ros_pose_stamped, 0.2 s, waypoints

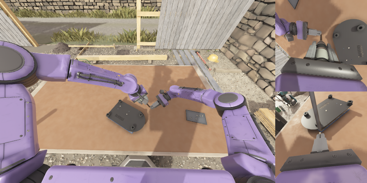R 503 -103 71, -36 77 -53, 91 42 0, 2. L 470 -29 216, 17 -38 -91, -39 82 -42, 34. Base. Camera 127 2 717, 64 1 -77, 2 -100 0
right_pose: {position: {x: 0.5028, y: -0.1027, z: 0.0710}, orientation: {x: -0.470, y: -0.737, z: -0.262, w: 0.409}}
right_gripper: {position: 0.0018}
left_pose: {position: {x: 0.4697, y: -0.0294, z: 0.2157}, orientation: {x: -0.212, y: 0.953, z: -0.211, w: 0.043}}
left_gripper: {position: 0.0342}
base: {forward: 0.0000, left: 0.0000, turn_left: 0.000}

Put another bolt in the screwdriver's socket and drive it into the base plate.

right_pose: {position: {x: 0.5030, y: -0.1026, z: 0.0709}, orientation: {x: -0.471, y: -0.736, z: -0.262, w: 0.409}}
right_gripper: {position: 0.0003}
left_pose: {position: {x: 0.4696, y: -0.0300, z: 0.2160}, orientation: {x: -0.212, y: 0.953, z: -0.211, w: 0.043}}
left_gripper: {position: 0.0099}
base: {forward: -0.0001, left: 0.0000, turn_left: 0.000}
